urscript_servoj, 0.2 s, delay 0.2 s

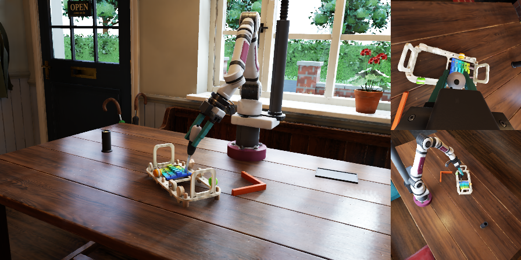R joints -11 23 116 -64 46 63, 422 -43 162, 32 -44 -84, -44 -85 28, 35. Camera 1375 488 471, -85 -46 -24, -49 87 3
servoj([-0.1861, 0.3961, 2.0165, -1.1193, 0.7960, 1.0986])
rq_move(145)

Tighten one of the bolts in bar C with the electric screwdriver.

servoj([-0.2972, 0.4960, 1.9342, -1.2280, 0.9793, 1.1210])
rq_move(252)
